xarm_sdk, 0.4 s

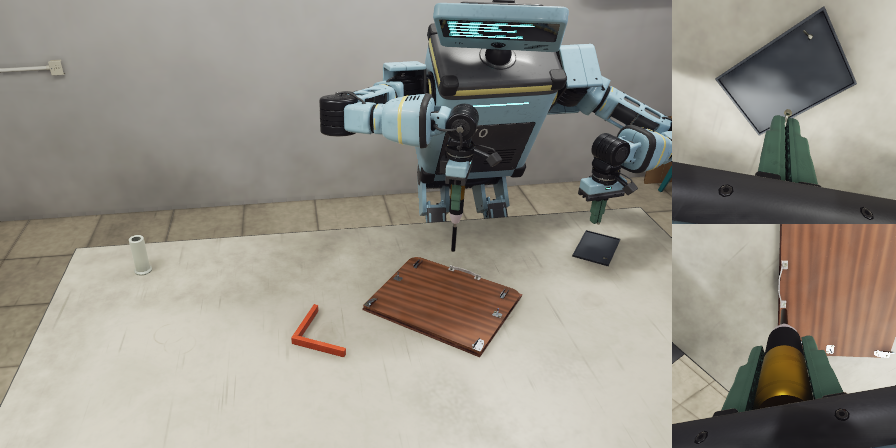R 464 -183 227, 0 1 -100, 91 -41 -1, 35. L 365 241 85, 0 0 -100, 15 -99 0, 2. Base. Camera 1791 -573 995, -85 6 -52, 8 100 -3
right.set_servo_cartesian([463.7, -183.2, 227.1, -179.7, -0.6, 65.8])
right.set_gripper_position(268)
left.set_servo_cartesian([364.9, 241.4, 84.8, -180.0, 0.0, 8.7])
left.set_gripper_position(13)
base.move(0.0, 0.0, 0.0)

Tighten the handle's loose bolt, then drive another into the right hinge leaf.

right.set_servo_cartesian([463.1, -182.6, 228.4, -179.7, -0.6, 65.9])
right.set_gripper_position(191)
left.set_servo_cartesian([364.8, 241.4, 84.6, -180.0, 0.0, 8.7])
left.set_gripper_position(1)
base.move(21.9, -23.3, 0.0)
